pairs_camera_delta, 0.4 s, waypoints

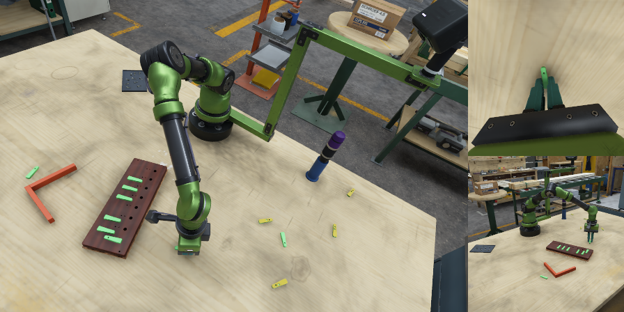R -120 239 689, -18 64 74, -4 -76 65, 12. Camera 1460, 18 -64 -74

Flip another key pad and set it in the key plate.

position x=+1 y=-2 z=-1 rotation rx=+0.0 ry=-0.1 rz=+0.0 grip=-2
